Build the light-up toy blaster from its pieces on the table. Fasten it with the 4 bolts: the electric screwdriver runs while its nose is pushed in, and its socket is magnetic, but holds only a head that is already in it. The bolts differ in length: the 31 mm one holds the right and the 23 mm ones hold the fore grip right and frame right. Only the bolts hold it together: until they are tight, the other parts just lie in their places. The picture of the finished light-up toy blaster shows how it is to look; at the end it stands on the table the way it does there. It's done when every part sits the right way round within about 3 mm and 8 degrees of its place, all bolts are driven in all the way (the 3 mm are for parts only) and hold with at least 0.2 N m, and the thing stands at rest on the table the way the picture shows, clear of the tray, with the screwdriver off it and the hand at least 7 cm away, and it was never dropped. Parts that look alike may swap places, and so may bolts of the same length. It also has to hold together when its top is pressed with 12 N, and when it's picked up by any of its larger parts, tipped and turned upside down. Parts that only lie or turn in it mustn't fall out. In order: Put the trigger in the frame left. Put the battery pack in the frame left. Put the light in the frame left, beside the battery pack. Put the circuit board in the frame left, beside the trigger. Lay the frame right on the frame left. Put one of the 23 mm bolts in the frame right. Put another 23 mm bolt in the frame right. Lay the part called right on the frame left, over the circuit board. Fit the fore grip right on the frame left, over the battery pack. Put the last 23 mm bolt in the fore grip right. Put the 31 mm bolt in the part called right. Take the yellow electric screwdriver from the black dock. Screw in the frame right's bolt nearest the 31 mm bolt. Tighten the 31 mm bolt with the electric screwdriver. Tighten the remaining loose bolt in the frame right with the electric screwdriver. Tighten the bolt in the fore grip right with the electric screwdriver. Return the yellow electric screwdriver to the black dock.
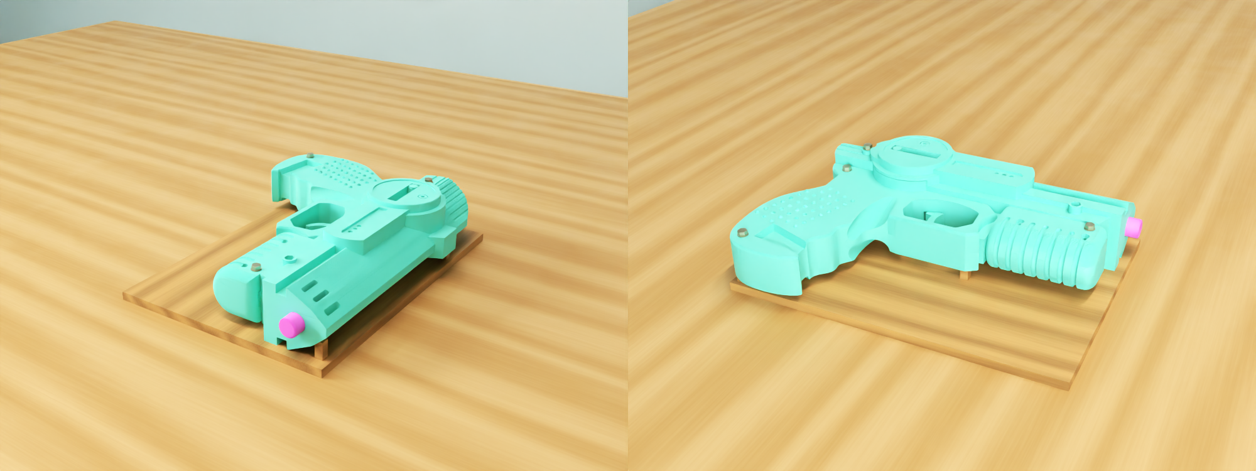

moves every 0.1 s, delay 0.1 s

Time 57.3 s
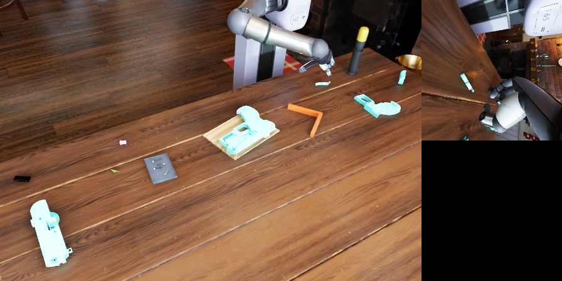C542 R623701579557582497507499600007t515525591i515554592m505536562r491534555e529641567

R499500511500481489500
R499500511500483489500
R499500511500485490500
R498500509500487492500
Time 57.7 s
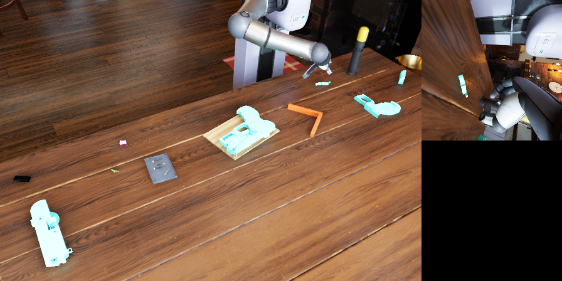C542 R623701584567573511485499599007t515525591i515554592m505536562r491534555e529644567

R499499507500490494500
R500500505500492495500
R500500504500495496500e500507500
R500500503500497498500
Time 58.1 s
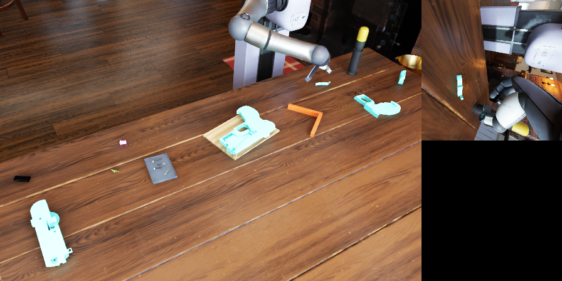C542 R622700586571568520472501596007t515525591i515554592m505536562r491534555e530646567

hold
hold
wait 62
Rt499497500i499503500
R502499501499501503500t498489500i498511499
